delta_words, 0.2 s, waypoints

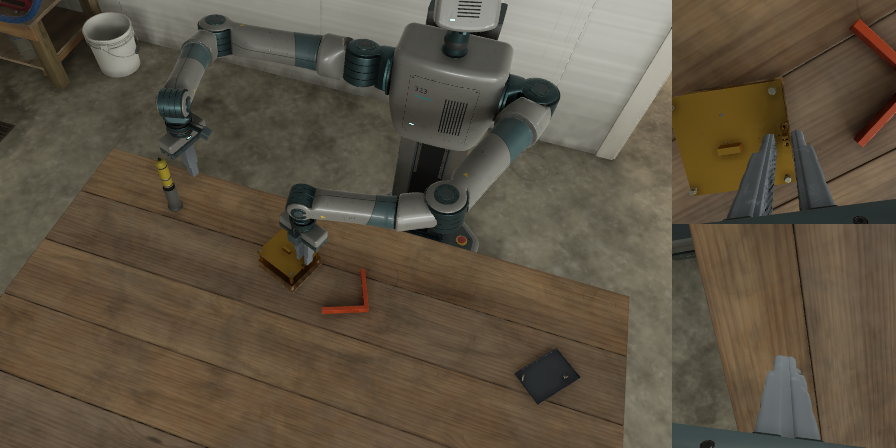R -378 1253 1039, 0 100 0, -59 0 -81, 0. L -56 1352 816, 0 100 0, 77 0 -64, 18. Base. Camera 1468, 2 82 57, 100 -2 0

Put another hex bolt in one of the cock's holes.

R right 0 open 1 L up 13 tipaway 0 B500500500
